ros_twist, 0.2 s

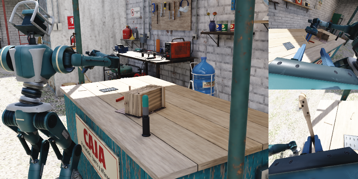R 498 -88 211, 21 68 -71, 95 -30 0, 11. L 442 163 322, 5 -98 -17, -100 -5 0, 51. Base. Camera -1477 -1221 599, 91 33 -24, 33 -94 -3

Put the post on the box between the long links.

right_twist: {linear: {x: -0.038, y: 0.069, z: 0.070}, angular: {x: 0.62, y: -0.14, z: 0.31}}
right_gripper: {position: 0.000}
left_twist: {linear: {x: 0.011, y: -0.054, z: 0.013}, angular: {x: -0.32, y: -0.02, z: -0.12}}
left_gripper: {position: 0.051}
cmd_vel: {linear: {x: 0.000, y: 0.000}, angular: {z: 0.00}}
